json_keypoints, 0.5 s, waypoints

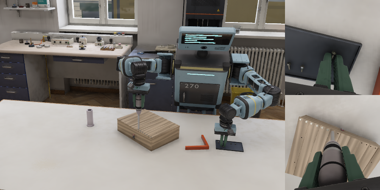R 584 -332 1000, -1 0 -100, -9 -100 0, 33. L 535 141 778, -8 0 -100, -1 -100 0, 6. Base. Camera 2054 -69 1643, -92 -15 -37, -17 99 1
{"right": {"points": [584.3, -331.8, 1120.5, 585.9, -305.4, 1000.5, 581.2, -358.0, 1000.5]}, "left": {"points": [544.0, 141.0, 897.6, 534.6, 127.6, 778.0, 534.8, 154.0, 778.0]}, "base": [0.0, 0.0, 0.000]}

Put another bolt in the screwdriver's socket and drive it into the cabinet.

{"right": {"points": [582.9, -331.9, 1109.0, 583.2, -321.8, 989.0, 581.4, -341.7, 989.0]}, "left": {"points": [543.8, 141.1, 894.6, 534.5, 126.7, 775.0, 534.8, 154.9, 774.9]}}
